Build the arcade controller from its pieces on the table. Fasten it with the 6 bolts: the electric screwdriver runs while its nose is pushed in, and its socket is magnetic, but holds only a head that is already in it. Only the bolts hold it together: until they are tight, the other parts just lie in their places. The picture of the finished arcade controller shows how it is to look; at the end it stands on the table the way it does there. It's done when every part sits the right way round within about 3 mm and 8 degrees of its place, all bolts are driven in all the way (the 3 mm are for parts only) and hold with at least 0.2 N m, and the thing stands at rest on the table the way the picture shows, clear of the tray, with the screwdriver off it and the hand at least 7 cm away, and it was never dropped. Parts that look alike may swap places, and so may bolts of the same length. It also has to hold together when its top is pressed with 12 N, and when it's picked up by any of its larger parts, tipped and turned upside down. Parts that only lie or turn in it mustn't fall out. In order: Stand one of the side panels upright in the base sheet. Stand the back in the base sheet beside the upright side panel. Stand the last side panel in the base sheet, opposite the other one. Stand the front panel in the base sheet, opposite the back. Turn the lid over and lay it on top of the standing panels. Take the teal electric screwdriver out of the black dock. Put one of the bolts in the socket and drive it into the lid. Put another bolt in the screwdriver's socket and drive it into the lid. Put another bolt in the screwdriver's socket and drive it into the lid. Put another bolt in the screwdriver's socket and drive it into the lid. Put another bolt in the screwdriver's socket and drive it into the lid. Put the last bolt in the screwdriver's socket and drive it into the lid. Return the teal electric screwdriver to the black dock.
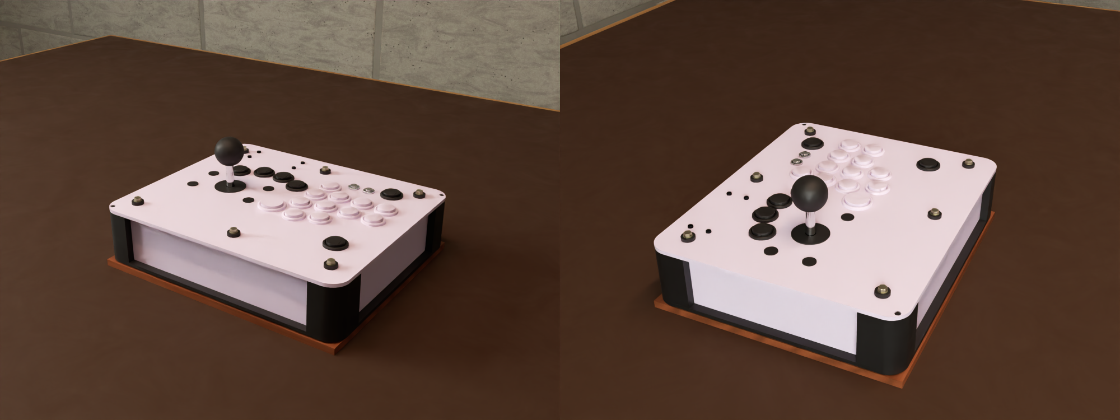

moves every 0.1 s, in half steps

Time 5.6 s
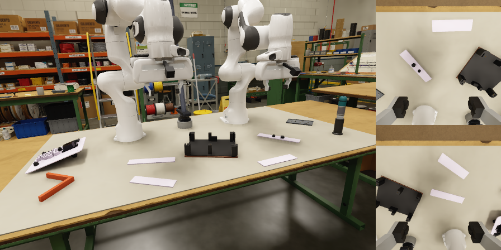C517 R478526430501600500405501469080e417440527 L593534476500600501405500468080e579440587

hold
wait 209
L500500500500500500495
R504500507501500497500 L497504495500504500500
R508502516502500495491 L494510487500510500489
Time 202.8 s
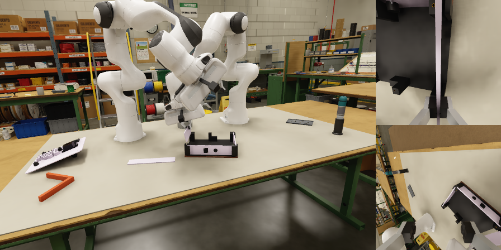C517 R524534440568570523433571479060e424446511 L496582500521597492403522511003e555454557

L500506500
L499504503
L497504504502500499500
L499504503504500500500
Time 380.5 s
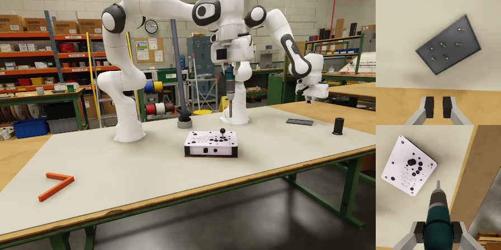C517 R539514453500600501547500412034e432450506 L688572573500600502457499590012e603443594

L554482491499436498500
L554480491500436500500
L554480491500436500500e527510509
L555478489499436498500
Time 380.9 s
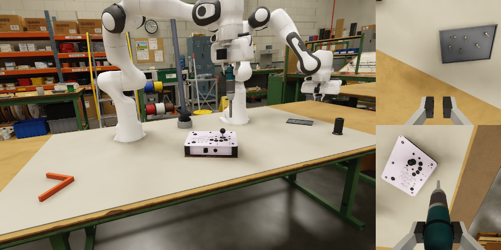C517 R539514453500600501547501412034e432450506 L699568571500600502419499559012e609445595

L553478490499434498500
L552478488499436498500
L552478488500436500500
L553478490500436500500
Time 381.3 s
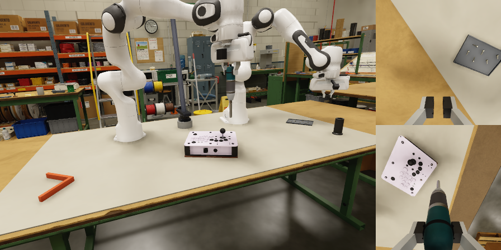C517 R539514453500600501547500412034e432450506 L710563569499600502401499514012e614447595

L554478491499436498500
L555478493499436498500
L553480494500436500500
L549482496500436500500
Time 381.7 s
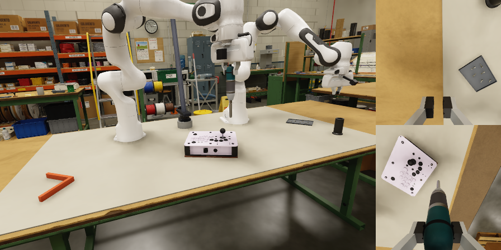C517 R539514453500600501547500412034e432450506 L721558567499600501406499465012e620450594

L532490511500436500500
L513498527501436497500
L486514527501436497500
L465524520500436500500
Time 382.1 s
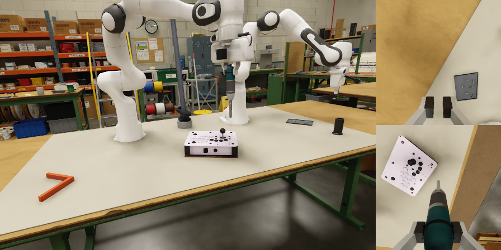C517 R539514453500600501547501412034e432450506 L722559572499600501434500425012e621451594

L451530513500436500500
L449530514500436500500e479488503
L450530511500436500500
L452532511500436500500
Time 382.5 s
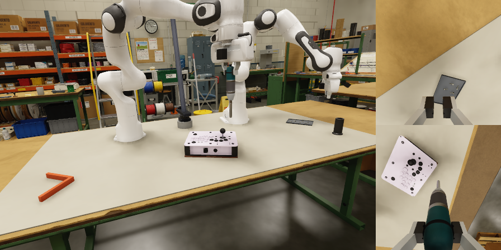C517 R539514453500600501547501412034e432450506 L711566574499600500477500403012e617448594

L451530509500436500500
L449532510500436500500
L451530509500436500500
L451530509501436502500
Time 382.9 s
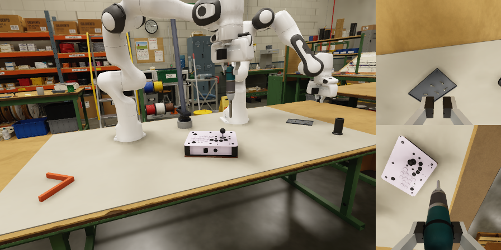C517 R539514453500600501547501412034e432450506 L700573576500600500526500403012e614447593

L453526510501436502500
L452528511500436500500
L452530511500436500500
L452530511500436500500
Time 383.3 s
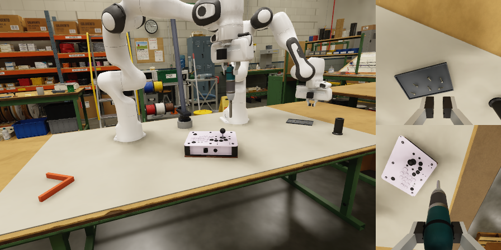C517 R539514453500600501547501412034e432450506 L690579578500600499569500427012e611446592

L452530511500436500500
L453532512500436500500
L453534510498436501500
L452532511499436503500
